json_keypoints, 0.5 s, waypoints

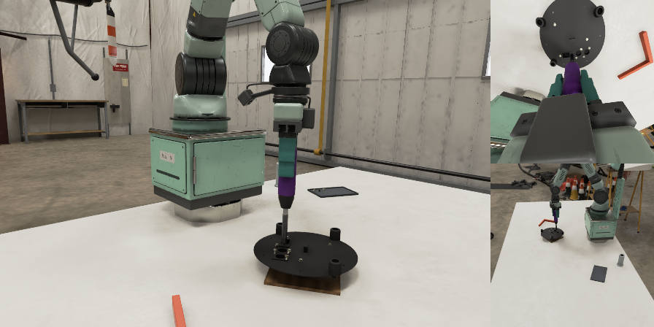R 359 -73 956, 0 0 -100, 61 -80 0, 34. Camera 806 -572 1091, -74 65 -19, 66 75 2
{"arm": {"points": [359.0, -72.9, 1076.1, 343.1, -52.0, 956.0, 375.6, -94.7, 956.2]}}

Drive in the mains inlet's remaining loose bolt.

{"arm": {"points": [359.7, -72.1, 1077.5, 353.9, -64.7, 957.5, 366.0, -80.6, 957.6]}}
